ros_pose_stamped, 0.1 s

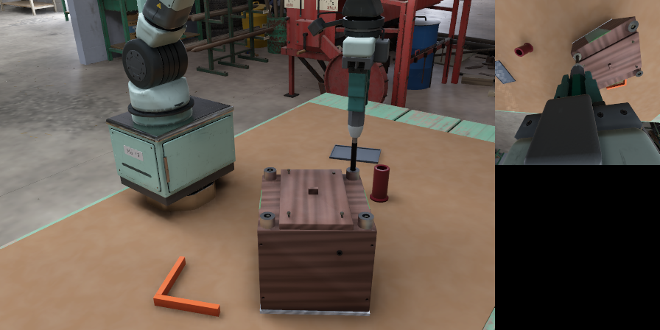R 495 50 348, 0 0 -100, 32 -95 0, 29. Camera 890 -694 634, -61 66 -45, 75 66 -4
pose: {position: {x: 0.4954, y: 0.0504, z: 0.3484}, orientation: {x: 0.986, y: 0.164, z: 0.002, w: 0.002}}
gripper: {position: 0.0292}

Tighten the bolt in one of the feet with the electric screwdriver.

pose: {position: {x: 0.4954, y: 0.0503, z: 0.3454}, orientation: {x: 0.986, y: 0.164, z: 0.001, w: 0.001}}
gripper: {position: 0.0001}
